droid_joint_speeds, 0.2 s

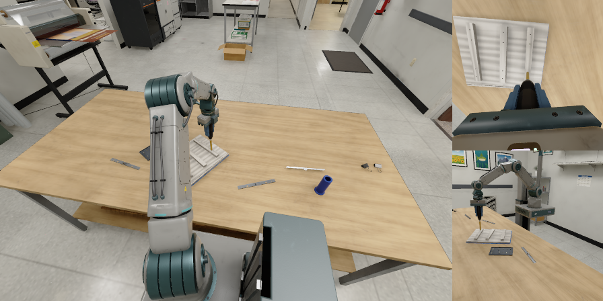R joints 73 49 -16 76 14 58 112, 145 -614 168, 0 0 -100, -40 -92 0, 29. Torso joints 533. Base. Head -80 47. Camera -63 71 784, 12 -67 -73, -98 -17 0

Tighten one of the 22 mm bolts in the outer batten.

[0.08, -0.03, 0.13, 0.04, -0.12, -0.04, -0.60, 0.82, 0.000, 0.000, 0.000, 0.00, 0.00, 0.00]
